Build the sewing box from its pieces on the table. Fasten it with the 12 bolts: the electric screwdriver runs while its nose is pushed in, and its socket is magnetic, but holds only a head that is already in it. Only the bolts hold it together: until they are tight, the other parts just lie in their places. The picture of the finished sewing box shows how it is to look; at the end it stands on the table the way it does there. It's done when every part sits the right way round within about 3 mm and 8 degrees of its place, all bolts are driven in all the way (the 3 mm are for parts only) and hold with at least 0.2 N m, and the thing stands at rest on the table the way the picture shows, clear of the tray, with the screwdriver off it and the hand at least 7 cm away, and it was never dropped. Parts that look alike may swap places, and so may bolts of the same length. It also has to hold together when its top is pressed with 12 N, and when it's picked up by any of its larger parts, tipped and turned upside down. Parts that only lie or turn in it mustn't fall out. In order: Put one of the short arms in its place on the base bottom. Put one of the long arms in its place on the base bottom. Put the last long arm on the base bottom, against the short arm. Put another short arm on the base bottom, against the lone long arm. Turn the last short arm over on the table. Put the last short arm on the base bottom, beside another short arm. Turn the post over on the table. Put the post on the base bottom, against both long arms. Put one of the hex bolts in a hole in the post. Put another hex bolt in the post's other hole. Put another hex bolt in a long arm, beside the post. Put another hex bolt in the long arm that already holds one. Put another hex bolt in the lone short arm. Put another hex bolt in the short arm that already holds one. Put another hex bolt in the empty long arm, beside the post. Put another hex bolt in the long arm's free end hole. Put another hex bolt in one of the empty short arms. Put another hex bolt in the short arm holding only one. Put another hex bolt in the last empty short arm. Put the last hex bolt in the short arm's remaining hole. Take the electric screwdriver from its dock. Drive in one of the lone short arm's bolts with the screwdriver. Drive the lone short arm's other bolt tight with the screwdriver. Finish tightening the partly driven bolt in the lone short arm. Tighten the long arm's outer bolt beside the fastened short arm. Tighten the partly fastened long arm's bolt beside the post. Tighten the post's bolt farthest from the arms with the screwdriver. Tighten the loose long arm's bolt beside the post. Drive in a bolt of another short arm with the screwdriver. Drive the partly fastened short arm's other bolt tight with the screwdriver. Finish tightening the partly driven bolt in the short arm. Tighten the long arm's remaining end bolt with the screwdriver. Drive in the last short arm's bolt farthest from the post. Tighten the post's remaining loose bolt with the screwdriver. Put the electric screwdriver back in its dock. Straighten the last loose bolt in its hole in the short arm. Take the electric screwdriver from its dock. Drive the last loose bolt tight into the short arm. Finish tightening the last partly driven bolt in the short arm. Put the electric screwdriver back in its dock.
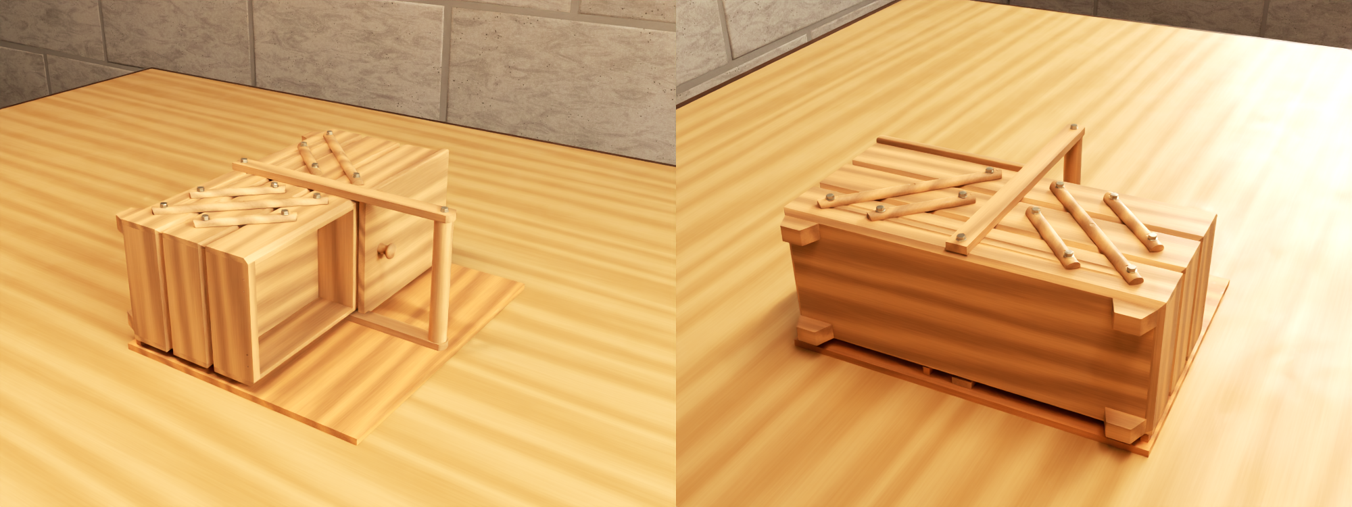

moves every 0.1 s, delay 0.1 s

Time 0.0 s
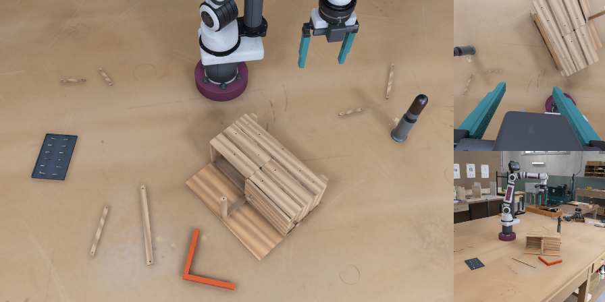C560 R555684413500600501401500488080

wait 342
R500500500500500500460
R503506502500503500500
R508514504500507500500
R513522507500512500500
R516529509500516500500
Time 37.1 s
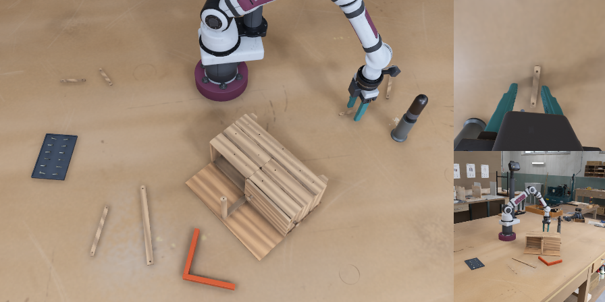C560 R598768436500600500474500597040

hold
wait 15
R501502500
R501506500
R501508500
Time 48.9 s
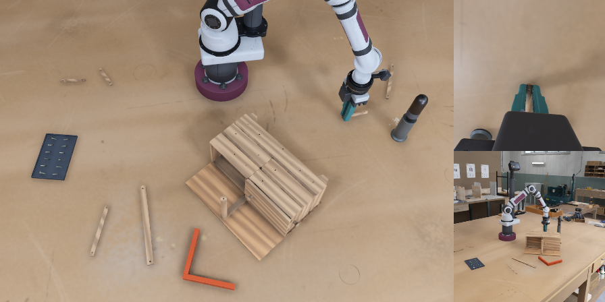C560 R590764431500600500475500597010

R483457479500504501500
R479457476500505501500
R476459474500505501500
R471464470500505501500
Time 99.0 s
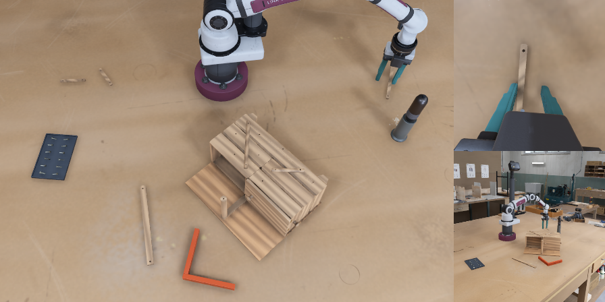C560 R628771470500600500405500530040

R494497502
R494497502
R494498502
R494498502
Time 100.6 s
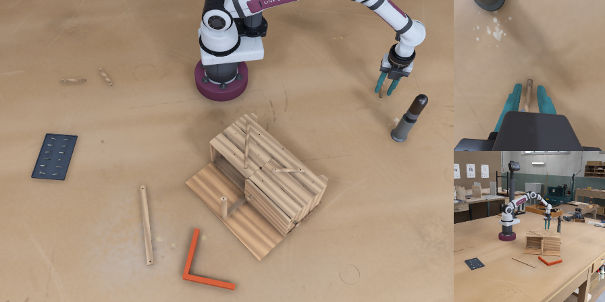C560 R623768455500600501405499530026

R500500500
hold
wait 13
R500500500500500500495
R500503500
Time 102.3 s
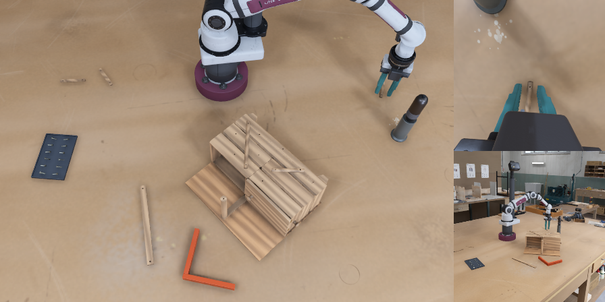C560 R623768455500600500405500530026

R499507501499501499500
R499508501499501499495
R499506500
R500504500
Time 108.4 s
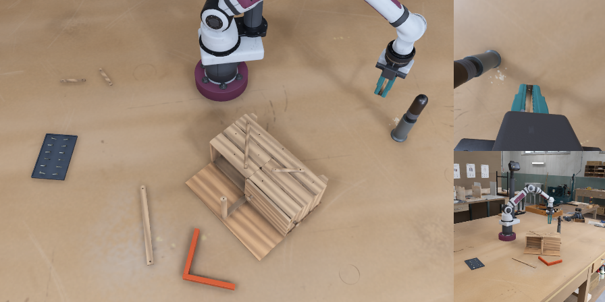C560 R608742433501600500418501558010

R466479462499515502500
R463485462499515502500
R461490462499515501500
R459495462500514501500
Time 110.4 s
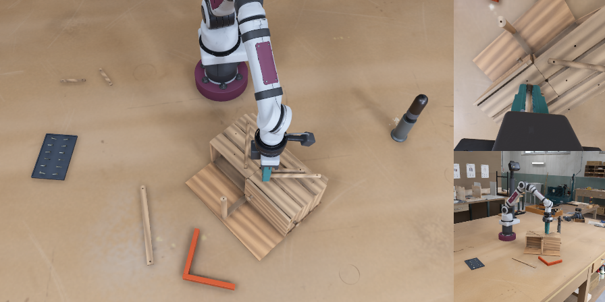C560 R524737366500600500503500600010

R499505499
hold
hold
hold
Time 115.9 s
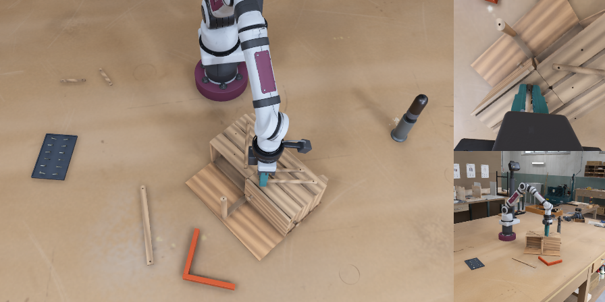C560 R523740366499600500504500600010

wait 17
R500502500500500500506
R500501500
R500500501
hold
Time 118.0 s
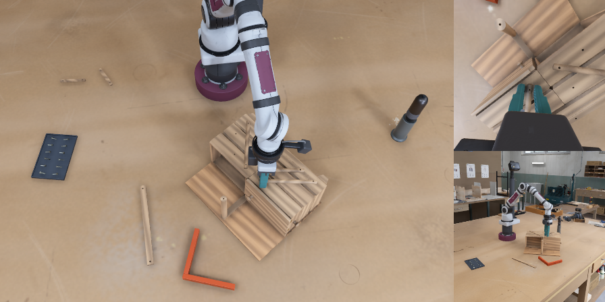C560 R523740366499600500504500600016

hold
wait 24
R500498500
R500493500
R495488499500499500524
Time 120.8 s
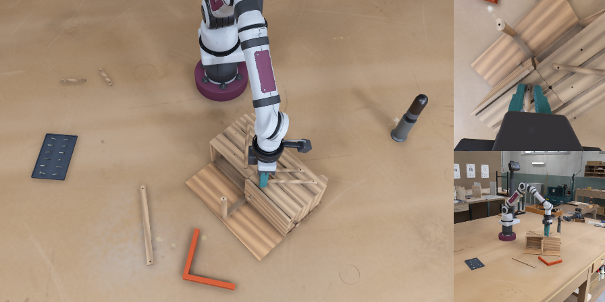C560 R523739366499600500504500600016

R485487497500495500500
R472491496500491500500
R458499497500487501500
R449505499500484501500
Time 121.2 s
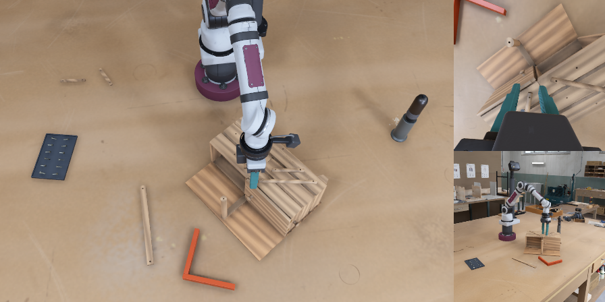C560 R512736364500600499491501600040

R446507501500483501500
R447507503501483501500
R447507506501483501500
R446508509500483501500
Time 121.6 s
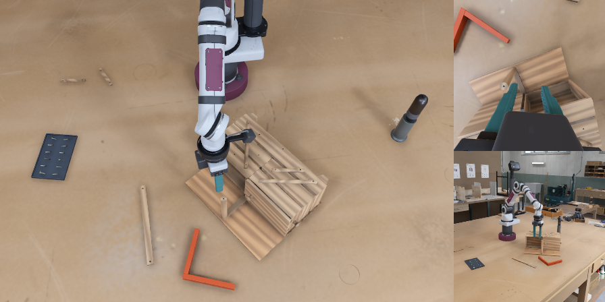C560 R489738365501600499466501594040

R446508511500483501500
R448508514500483502500
R449509518501483502500
R451509521501482502500
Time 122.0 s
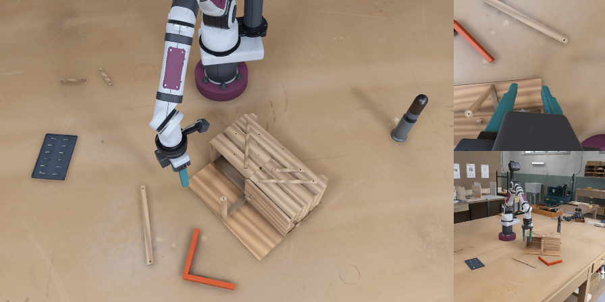C560 R466742371501600499443501582040

R452509524501482501500
R453509526500482501500
R455508528500483502500
R456508531501482502500
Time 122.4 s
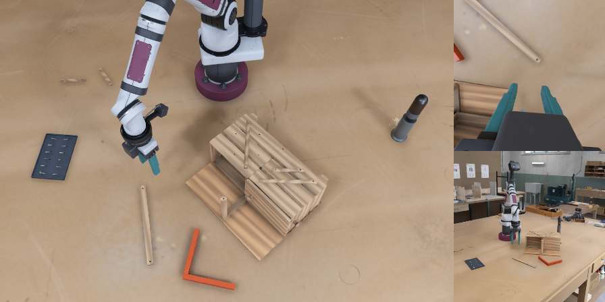C560 R448745380501600498425502567040

R458508533501482501500
R460509536501482501500
R462509538501482502500
R464509540501482502500
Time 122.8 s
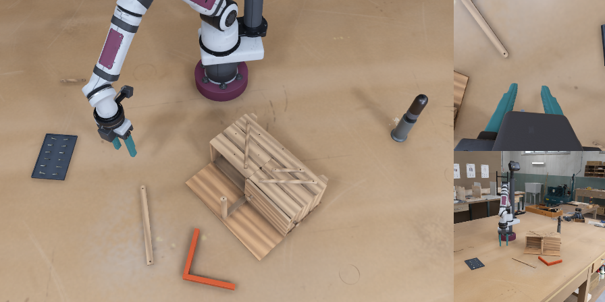C560 R429749397501600498409502541040

R466508543501482501500
R469508544502482501500
R472508545502482501500
R475509548501481501500
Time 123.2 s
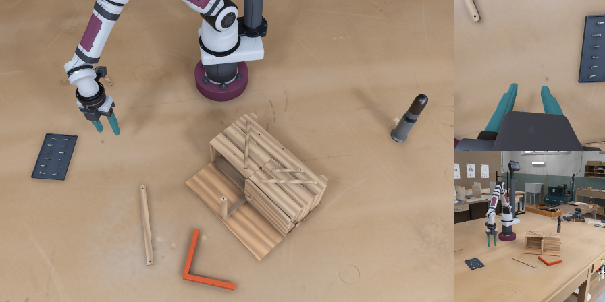C560 R415753415501600499401501515040

R477509549501481501500
R479509550502481501500
R483509551502482501500
R486508552501482501500
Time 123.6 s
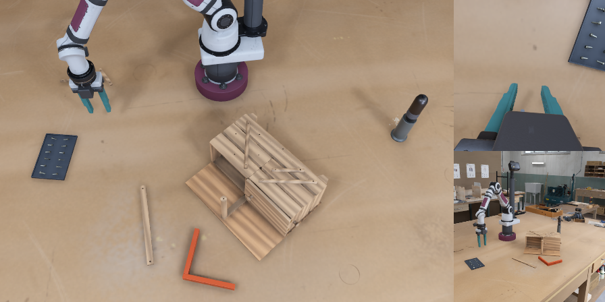C560 R407756434501600499400501491040

R489508554501481501500
R492509554502481501500
R497509554502481501500
R500509553502481500500
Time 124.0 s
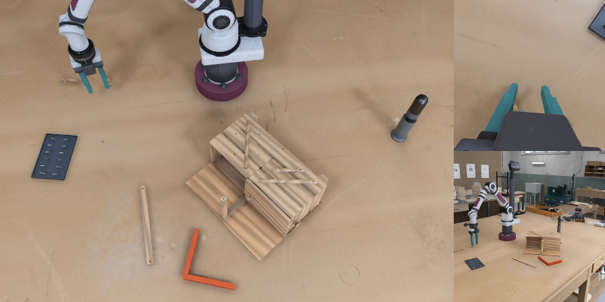C560 R402760457500600498407500463040

R502511549502482500500
R503514540502486500500
R503517524501491500500
R502517510
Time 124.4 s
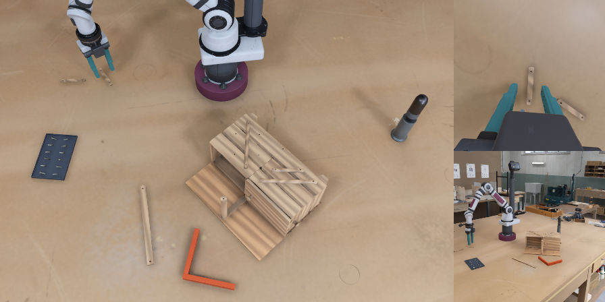C560 R403766476501600499419500442040

R501510504
hold
hold
hold
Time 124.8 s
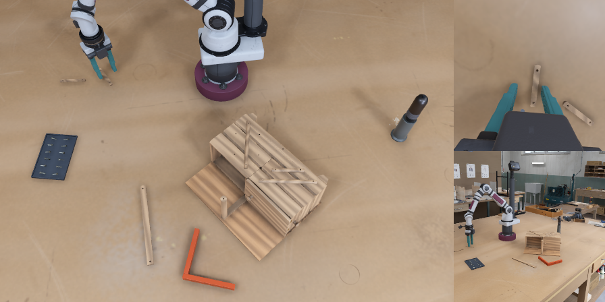C560 R403768477501600499419500441040

hold
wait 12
R500501500
R501504500501499501500
R501507500
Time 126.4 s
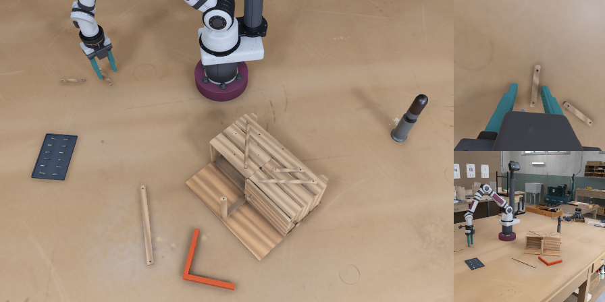C560 R403769477500600500419500441040

R500507500
R500505500
R502502502
R504500503
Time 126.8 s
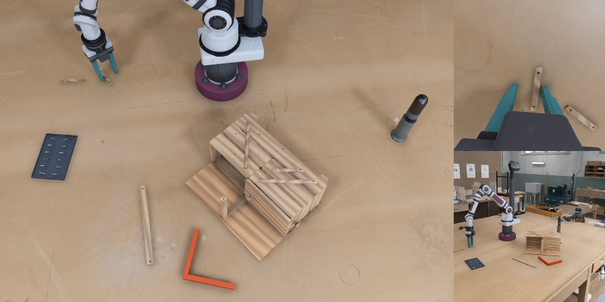C560 R404771478500600500420500441040

R505498504
R505497504
R505497504
R505497504
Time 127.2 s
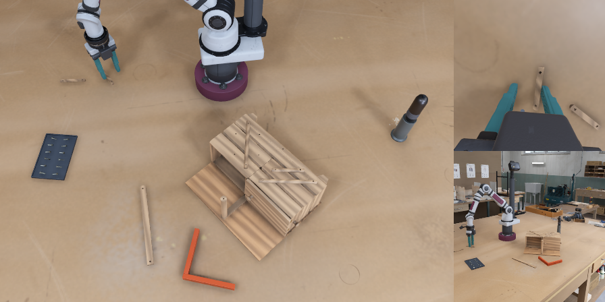C560 R406770479499600500420500441040

R505498504
R505498504
R505498504
R505498504
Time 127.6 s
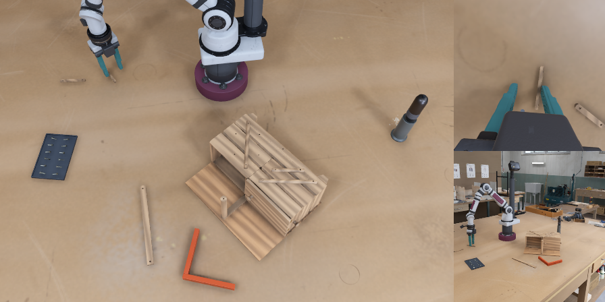C560 R408769481499600500420500441040

R504496503
R503495499500500500495
R502497488
R501500478
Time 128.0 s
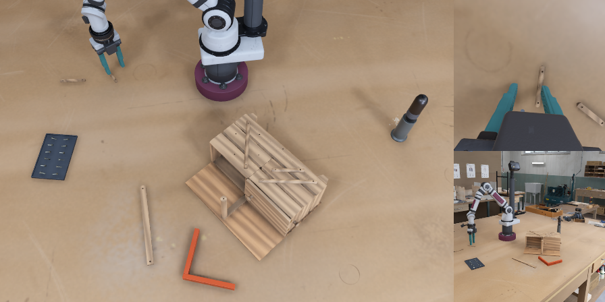C560 R410768479499600500419500441036

R500501478500500499495
R500501483
R500501491499500500495
hold
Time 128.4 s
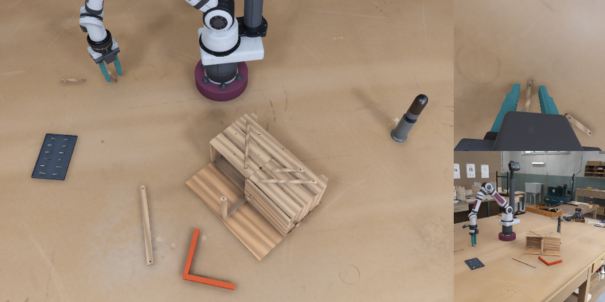C560 R410768472500600501419500441026

hold
hold
R500500499
hold
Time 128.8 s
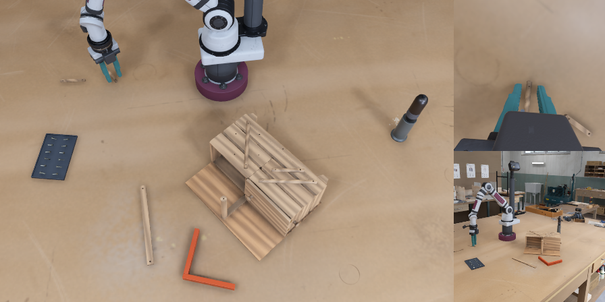C560 R410768472500600500420500441026

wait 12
R501501501500500500495
R501505501
R501508501
R500508500500500500496
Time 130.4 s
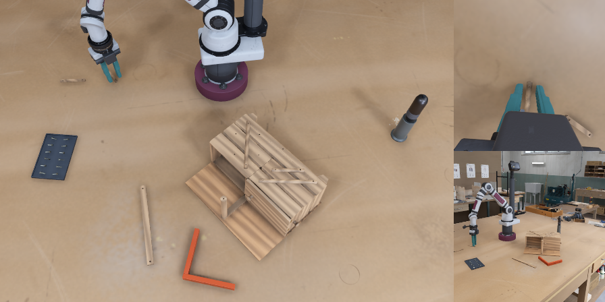C560 R410769472500600500420500441021

R500506500
hold
R500501500
R500501500500500500495
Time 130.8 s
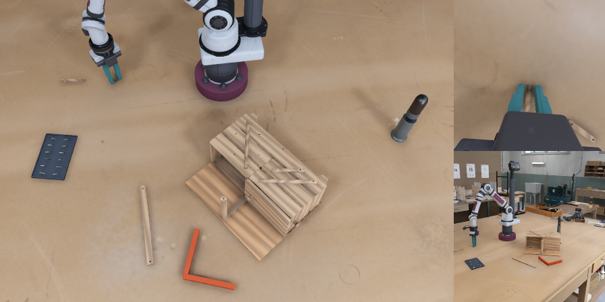C560 R410771472500600500420500441017

hold
R500501500500500500496
hold
hold
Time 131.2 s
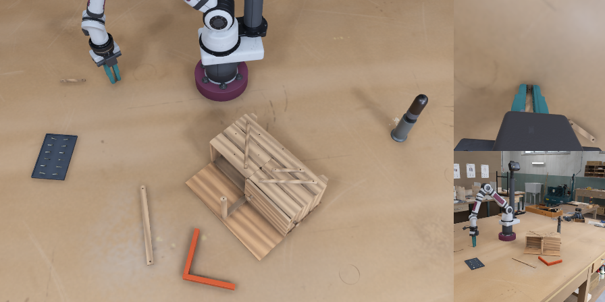C560 R410771472500600500420500441010

hold
R500501500500500500497
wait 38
R500499500
R500494500
R500486498
R501478492500502500500
R503472484500503500500
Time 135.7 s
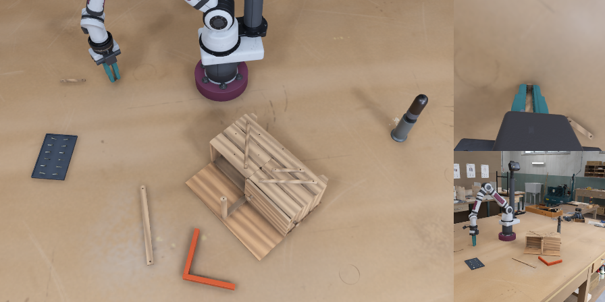C560 R410768472500600500420500441010

R506468472500505500500
R507466464500506499500
R508465460500507499500
R509467460499507499500
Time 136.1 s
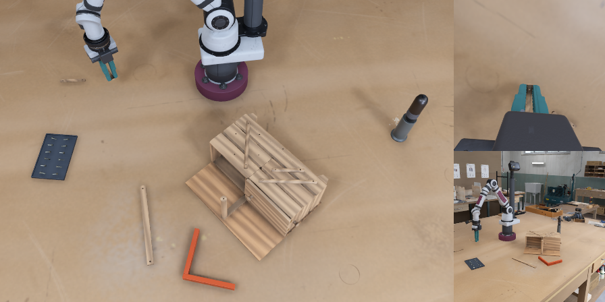C560 R413753459499600501415500447010

R512469459499507500500
R515471458499507500500
R520475458499508499500
R524480456498508499500
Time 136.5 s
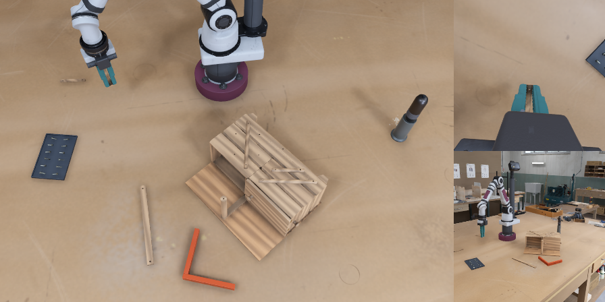C560 R418740442499600502410499457010

R528486456498508499500
R532491457498507499500
R535495459499507499500
R537498460499507499500
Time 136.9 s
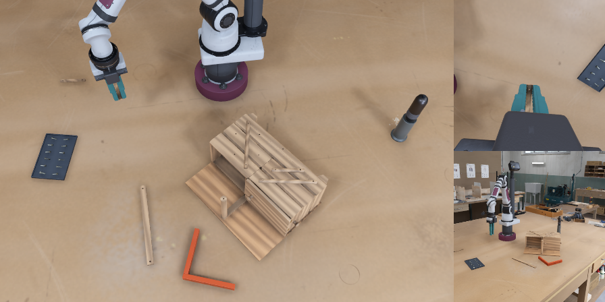C560 R429734425499600501406499466010

R538500461498507498500
R539500462498507498500
R541499463498507499500
R542499465498507499500
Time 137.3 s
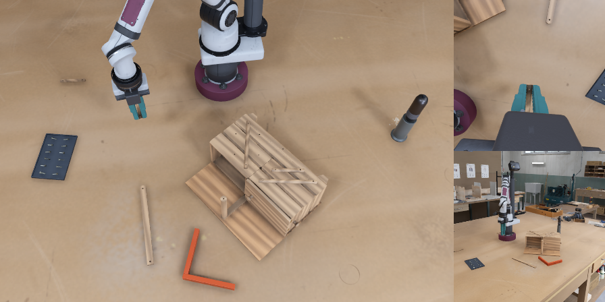C560 R448734407499600501402499478010

R543500467498507498500
R545501470499507498500
R548501475499507498500
R550501478499508499500
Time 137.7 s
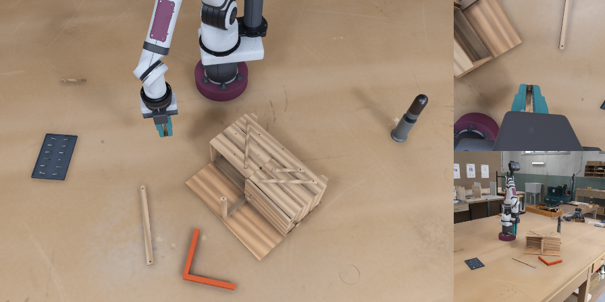C560 R467734394499600501401499488010

R551501482499508499500
R552500487499507498500
R553500490499507498500
R551501492499506498500
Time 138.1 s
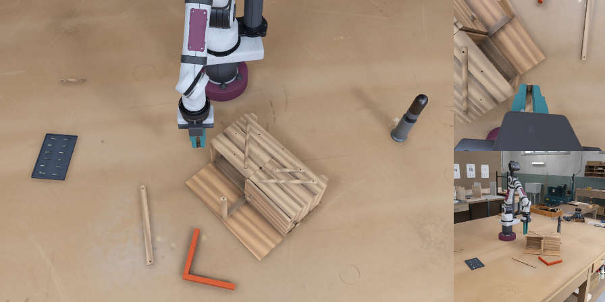C560 R489734387498600501400498499010

R544504494499505498500
R533508495499504498500
R519513497
R508515499500501498500
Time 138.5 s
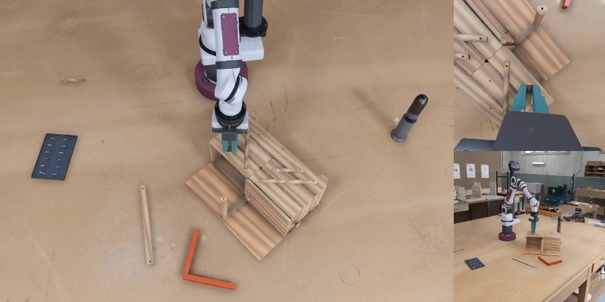C560 R505736385499600500400499506010

R502509500
hold
R500500500
hold
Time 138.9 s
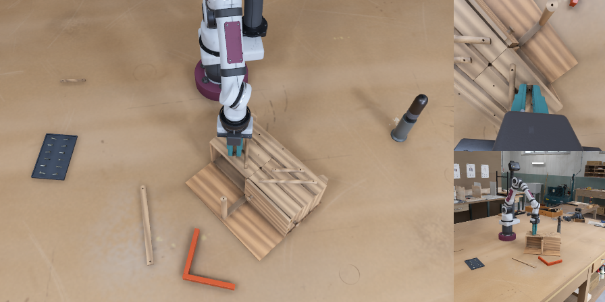C560 R506739385500600501400500507010

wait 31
R500501500
R500502500
R500502500
R500502500
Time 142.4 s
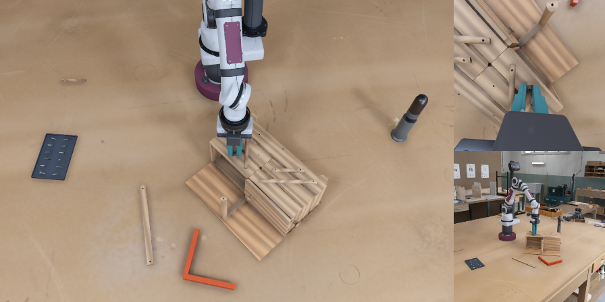C560 R506740385500600500400500507010

R500502500
hold
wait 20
R500501500500500500506
hold
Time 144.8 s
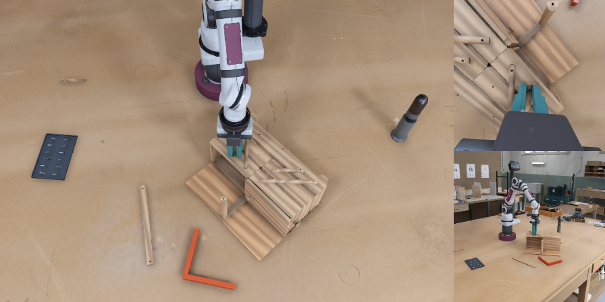C560 R506740385500600500400500507010

R500500500
hold
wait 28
R500495500
R499490500500500500524
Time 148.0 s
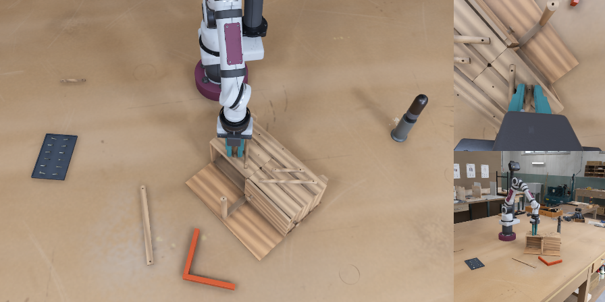C560 R506739385500600500400500507016

R491488497500503500500
R480489495500506500500
R467496494500510500500
R456505493500513501500
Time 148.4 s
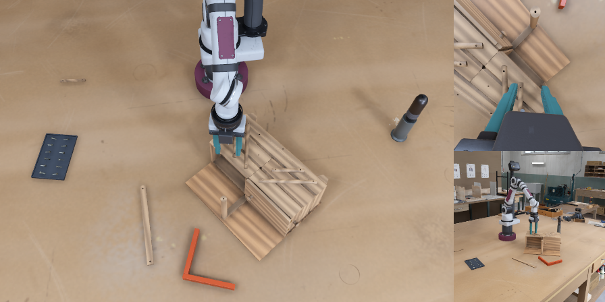C560 R498735383501600500401501516040

R450509495500514501500
R448510497500514501500
R448510500500514501500
R447510503500514501500
